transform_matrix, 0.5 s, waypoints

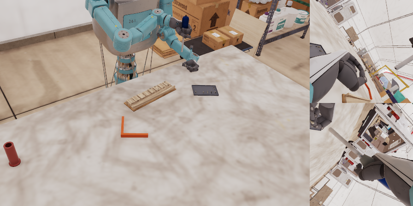R 497 88 343, 97 -25 -5, 25 97 -2, 0, tips 37 63 103, 19 34 73, 5 33 72. L 484 107 128, 9 -97 25, -100 -9 -2, 0, tips 18 -39 106, 19 -52 108, 7 -44 70. Base. Camera 1548 -922 1060, -61 47 -64, 57 82 6
right matrix: -0.050 0.254 0.966 0.497 -0.003 0.967 -0.254 0.088 -0.999 -0.016 -0.048 0.343; gripper: 0.000; thumb: 0.037 0.063 0.103; index: 0.019 0.034 0.073; middle: 0.005 0.033 0.072
left matrix: -0.045 -0.995 0.086 0.484 0.242 -0.094 -0.966 0.107 0.969 -0.023 0.245 0.128; gripper: 0.000; thumb: 0.018 -0.039 0.106; index: 0.019 -0.052 0.108; middle: 0.007 -0.044 0.070
base: 0.000 0.000 0.000

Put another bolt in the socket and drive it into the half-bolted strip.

right matrix: -0.053 0.172 0.984 0.512 0.000 0.985 -0.172 0.094 -0.999 -0.009 -0.052 0.327; thumb: 0.035 0.066 0.102; index: 0.022 0.047 0.056; middle: 0.005 0.044 0.057
left matrix: -0.028 -0.999 0.017 0.484 0.245 -0.023 -0.969 0.107 0.969 -0.023 0.245 0.128; thumb: 0.018 -0.040 0.106; index: 0.019 -0.051 0.107; middle: 0.007 -0.044 0.069
